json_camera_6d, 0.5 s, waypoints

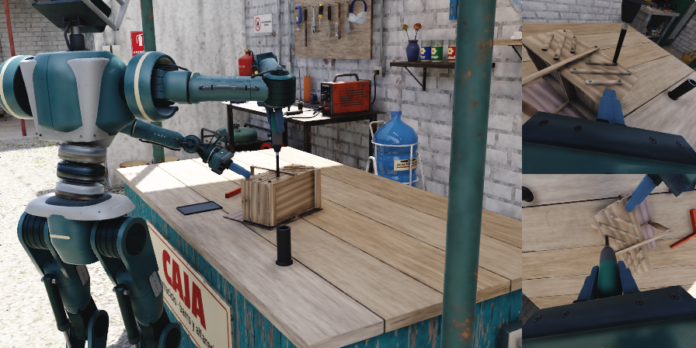R 52 -148 1737, 18 93 32, -56 -17 81, 32. L -47 0 1799, 88 47 -8, -22 25 -94, 0. Base. Camera 599, -3 -97 -24
{"right": {"position": [0.052, -0.148, 1.737], "rotation": [-0.806, 0.325, -0.494, -0.565, -0.175, 0.807], "gripper": 0.032}, "left": {"position": [-0.047, 0.000, 1.799], "rotation": [0.427, -0.846, -0.320, -0.216, 0.248, -0.944], "gripper": 0.000}, "base": [0.000, 0.000, 0.000]}

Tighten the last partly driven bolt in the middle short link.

{"right": {"position": [0.052, -0.143, 1.738], "rotation": [-0.808, 0.318, -0.496, -0.565, -0.175, 0.807], "gripper": 0.000}, "left": {"position": [-0.046, 0.001, 1.800], "rotation": [0.429, -0.845, -0.320, -0.217, 0.247, -0.944], "gripper": 0.000}, "base": [0.000, 0.000, 0.000]}
